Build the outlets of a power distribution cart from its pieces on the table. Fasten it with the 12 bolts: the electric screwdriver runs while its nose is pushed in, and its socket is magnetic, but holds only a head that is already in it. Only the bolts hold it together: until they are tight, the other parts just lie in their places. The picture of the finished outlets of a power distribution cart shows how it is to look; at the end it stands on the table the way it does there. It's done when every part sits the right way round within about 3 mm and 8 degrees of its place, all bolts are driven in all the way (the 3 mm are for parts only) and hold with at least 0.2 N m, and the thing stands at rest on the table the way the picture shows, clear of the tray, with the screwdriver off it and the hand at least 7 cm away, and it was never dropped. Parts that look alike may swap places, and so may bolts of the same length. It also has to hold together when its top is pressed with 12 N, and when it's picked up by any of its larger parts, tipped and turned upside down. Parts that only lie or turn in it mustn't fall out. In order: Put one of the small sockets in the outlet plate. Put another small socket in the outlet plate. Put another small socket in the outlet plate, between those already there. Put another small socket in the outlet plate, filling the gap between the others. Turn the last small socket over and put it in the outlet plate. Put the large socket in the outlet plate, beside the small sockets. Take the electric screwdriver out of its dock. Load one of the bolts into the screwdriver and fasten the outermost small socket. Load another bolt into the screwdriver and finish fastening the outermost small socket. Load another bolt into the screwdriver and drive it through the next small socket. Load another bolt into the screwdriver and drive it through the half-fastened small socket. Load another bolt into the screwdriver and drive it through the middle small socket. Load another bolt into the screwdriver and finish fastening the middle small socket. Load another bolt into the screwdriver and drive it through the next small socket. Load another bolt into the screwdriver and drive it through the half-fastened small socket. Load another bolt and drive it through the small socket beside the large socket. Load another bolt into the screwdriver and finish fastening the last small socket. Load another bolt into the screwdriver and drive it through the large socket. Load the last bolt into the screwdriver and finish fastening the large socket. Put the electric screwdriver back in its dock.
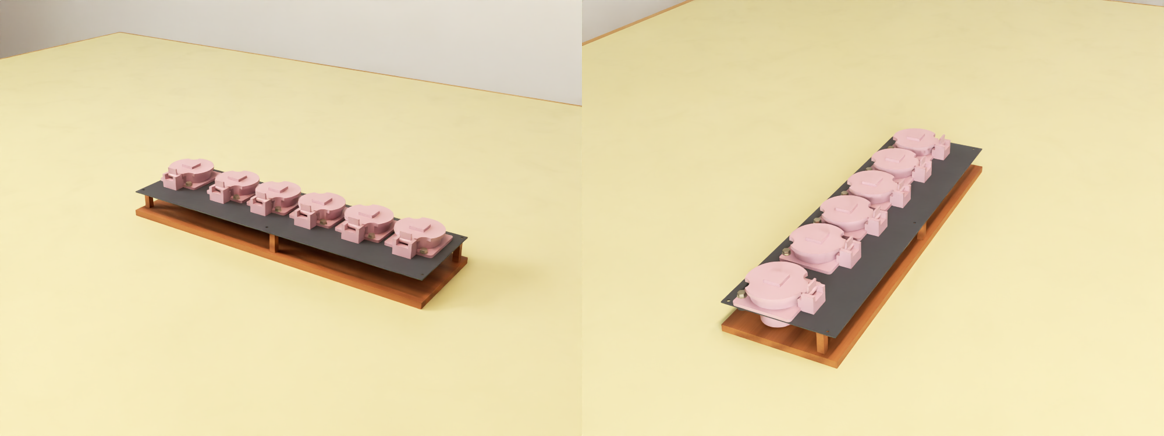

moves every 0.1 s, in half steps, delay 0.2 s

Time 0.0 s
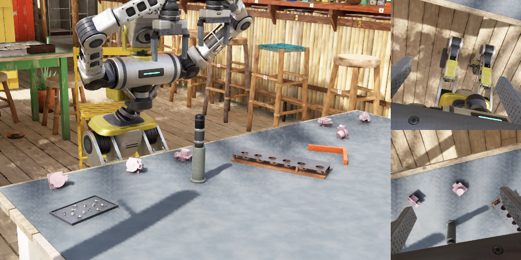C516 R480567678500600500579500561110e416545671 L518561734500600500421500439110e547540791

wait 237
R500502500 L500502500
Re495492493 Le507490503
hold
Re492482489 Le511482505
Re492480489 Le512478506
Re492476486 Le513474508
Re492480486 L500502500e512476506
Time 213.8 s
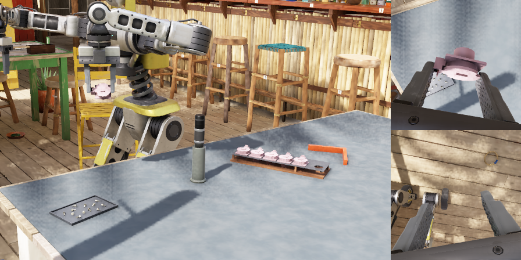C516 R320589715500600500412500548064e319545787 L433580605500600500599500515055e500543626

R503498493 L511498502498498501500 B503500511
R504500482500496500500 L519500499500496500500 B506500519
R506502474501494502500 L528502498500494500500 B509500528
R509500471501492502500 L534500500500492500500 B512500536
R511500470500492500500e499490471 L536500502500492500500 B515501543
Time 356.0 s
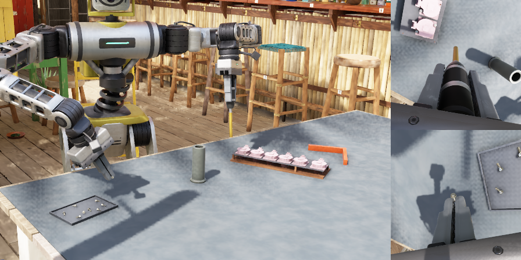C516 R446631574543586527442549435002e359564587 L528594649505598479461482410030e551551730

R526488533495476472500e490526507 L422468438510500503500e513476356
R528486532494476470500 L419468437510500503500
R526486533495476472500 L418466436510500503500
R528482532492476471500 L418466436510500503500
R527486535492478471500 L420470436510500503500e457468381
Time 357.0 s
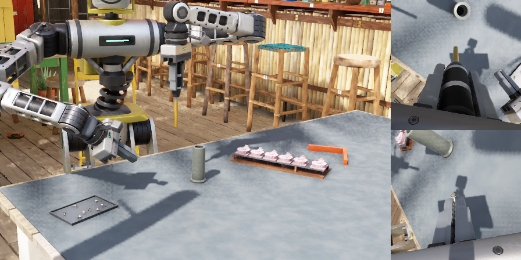C516 R461623591567561543506553415002e357575591 L486578617501600498461499408030e545537660

R524488530490484468500 L491502494
R524486530488484466500
R525484531488486466500
R526484530487486468500
R526484530486488466500
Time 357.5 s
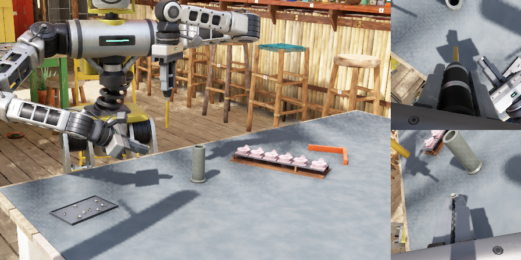C516 R468620599576544548534537413002e358583594 L481578613500600500461500408030e540537653

R525484531486490466500
R523486533487490468500
R525488531488492469500
R526492530489494474500
R527496528491496480500
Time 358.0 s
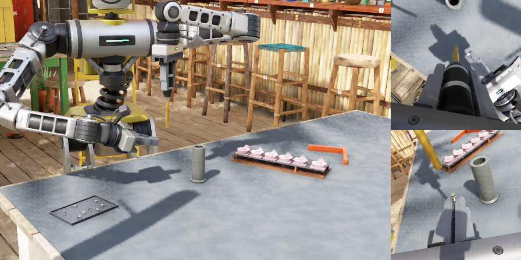C516 R475616608581527552550512415002e361592599 L481578613500600500461500408030e540537653

R522498521494498487500
R516500513
R510500507
hold
hold
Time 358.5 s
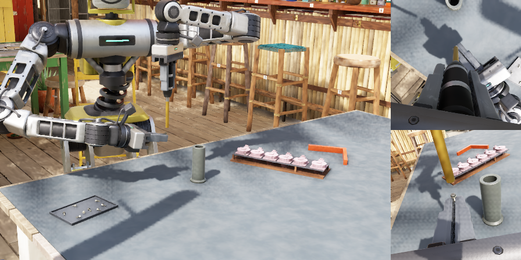C516 R481615613583519552553500415002e365598602 L481578613500600500461500408030e540537653

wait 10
L500500500
L500502500
L498508501
L497512502
L497512502
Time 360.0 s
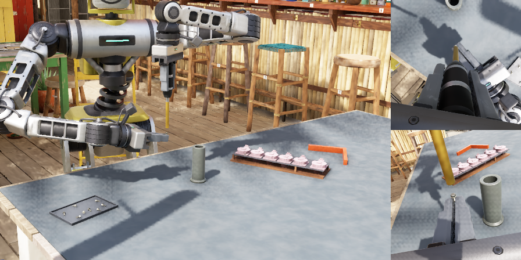C516 R481615614583520552553500415002e365598602 L481579613500600500461500408030e540537653

L498512501
L500510500
L502506499500504500500
L502502499500524500500
L500500500500554500500
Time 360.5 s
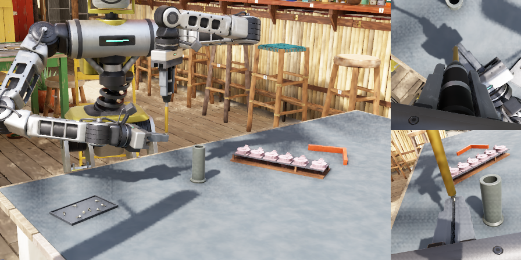C516 R481615614583520552553500415002e365598602 L481582614500600500461500408030e540539653

L500498500500578500500e500504500
L500498500500590500500
L500498500500596500500
L498500501502598499500
L498500501502590499500
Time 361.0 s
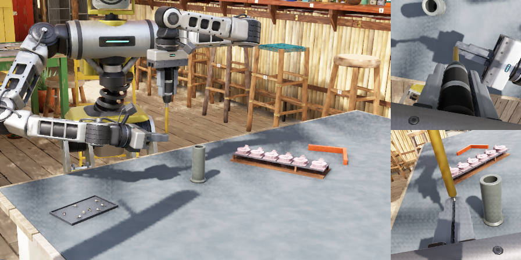C516 R481615614583520552553500415001e365598602 L481582613500600499414500448030e540540653

L500500500502574499500
L500500500500536500500
L500502500500474500500e501492502
L500502500500428500500
L501502502502408499500
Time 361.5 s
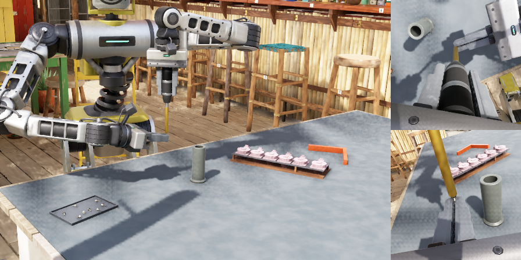C516 R481615614583520552553500415002e365598602 L481583613500600499400500503030e540543652

L501502502502404499500
L501500502500402500500
L501500502500408500500e502486506
L500502500500422500500
L500502500500444500500
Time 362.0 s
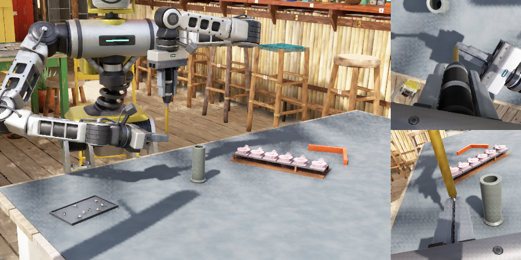C516 R481615614583520552553500415001e366598602 L481583613500600500433500426030e540541652

L500500500500472500500
hold
hold
L500500500500500500500
hold
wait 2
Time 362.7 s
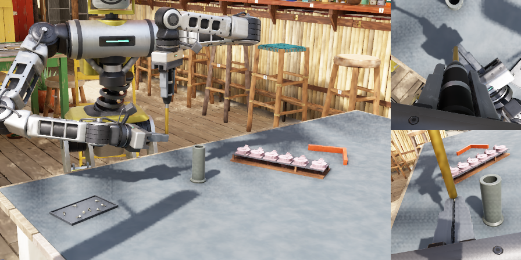C516 R481615614583520552553500415001e365598602 L481583613500600500461500408030e540539653

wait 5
R500500500500500500514
R500500500500500500511
hold
hold
hold
L500494500
L501490502
